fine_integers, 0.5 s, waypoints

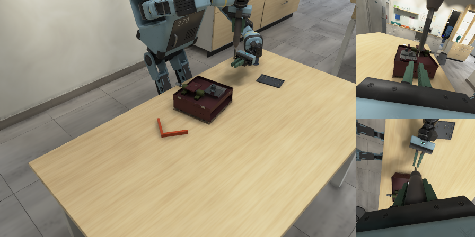R 462 -12 1135, 0 0 -100, 87 49 0, 36. L 462 0 923, -1 -100 -9, -100 1 1, 13. Base. Camera 1332 -1324 1768, -55 55 -62, 71 70 0
46160,-1194,113459,15894,27052,44,3600,46194,-31,92336,12655,-12741,11526,1262,0,0,0

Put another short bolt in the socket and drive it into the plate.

43758,-13301,112487,15894,27052,40,0,51711,8920,88406,17251,-15299,7701,1262,-12,12,0
